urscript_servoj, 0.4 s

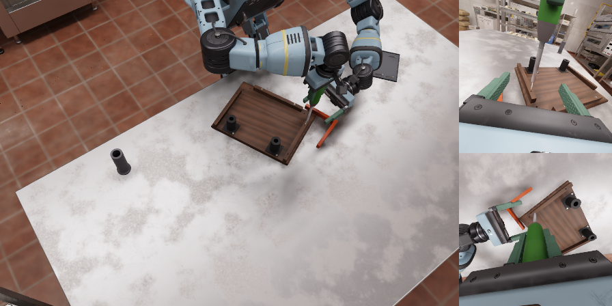R joints 126 31 -91 89 -80 95 -122, 536 -147 982, -7 1 -100, 1 -100 -1, 33. L joints 75 16 -63 77 -58 40 -78, 531 -106 854, 1 -98 -18, -100 -1 0, 100. Torso joints 393. Base. Camera 998 -805 1961, -39 28 -88, 57 82 1
servoj([2.2060, 0.5330, -1.5898, 1.5608, -1.3942, 1.6555, -2.1244]) # right
rq_move(178) # right
servoj([1.3050, 0.2856, -1.0998, 1.3375, -1.0204, 0.7014, -1.3544]) # left
rq_move(23) # left
set_torso([0.393])
set_base([0.000, 0.000, 0.0000])

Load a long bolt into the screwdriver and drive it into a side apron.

servoj([2.2023, 0.5371, -1.5931, 1.5792, -1.4050, 1.6484, -2.1116]) # right
rq_move(255) # right
servoj([1.3048, 0.2860, -1.1001, 1.3386, -1.0208, 0.7008, -1.3540]) # left
